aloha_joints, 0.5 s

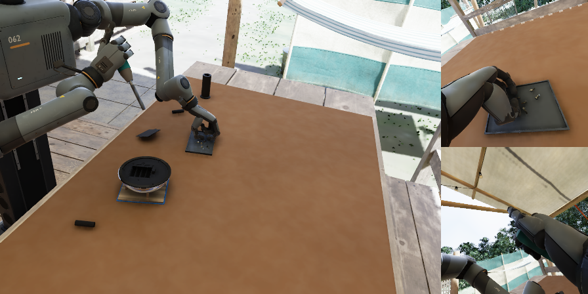R joints 41 46 -55 125 -125 -17 -127, 322 150 1110, -24 97 -1, 63 16 76, 0, tips 71 94 78, 24 40 87, 6 34 80, -12 30 73. L joints 42 87 -81 120 19 -51 129, 536 327 766, 18 -23 -96, -75 -67 3, 1, tips 18 -34 107, 25 -59 109, 6 -44 75, -13 -40 67. Torso joints 583. Base. Camera 1068 -659 1478, -36 76 -55, 87 49 10
[0.725, 1.521, -1.409, 2.100, 0.325, -0.891, 2.251, 0.01, 0.018, -0.034, 0.107, 0.025, -0.059, 0.109, 0.006, -0.044, 0.075, -0.013, -0.040, 0.067, 0.711, 0.801, -0.964, 2.188, -2.178, -0.300, -2.222, 0.00, 0.071, 0.094, 0.078, 0.024, 0.040, 0.087, 0.006, 0.034, 0.080, -0.012, 0.030, 0.073, 0.583, 0.000, 0.000, 0.000]

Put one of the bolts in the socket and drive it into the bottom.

[0.720, 1.508, -1.410, 2.084, 0.316, -0.887, 2.253, 0.01, 0.018, -0.034, 0.108, 0.025, -0.059, 0.108, 0.006, -0.044, 0.075, -0.013, -0.041, 0.067, 0.716, 0.805, -0.963, 2.190, -2.177, -0.294, -2.222, 0.00, 0.067, 0.095, 0.079, 0.024, 0.040, 0.079, 0.006, 0.035, 0.072, -0.012, 0.030, 0.068, 0.584, 0.000, 0.000, 0.000]
